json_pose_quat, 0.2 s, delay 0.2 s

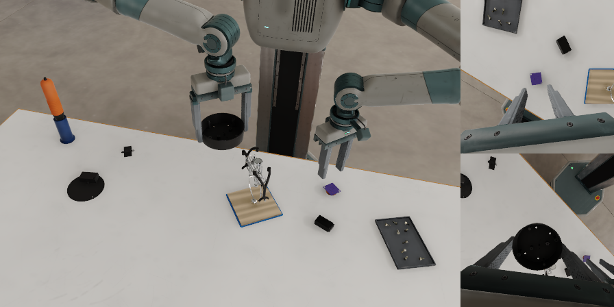R 530 -96 979, -1 0 -100, -58 82 0, 110. L 449 192 834, 0 0 -100, 68 -73 0, 51. Base. Camera 1274 125 1626, -71 -19 -68, -26 97 -1
{"right": {"position": [0.530, -0.096, 0.979], "rotation": [0.002, 0.302, -0.953, -0.001], "gripper": 0.110}, "left": {"position": [0.449, 0.192, 0.834], "rotation": [0.000, 0.931, 0.365, -0.001], "gripper": 0.051}, "base": [0.000, 0.000, 0.000]}

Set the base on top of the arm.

{"right": {"position": [0.535, -0.082, 0.983], "rotation": [0.000, 0.407, -0.913, 0.000], "gripper": 0.100}}
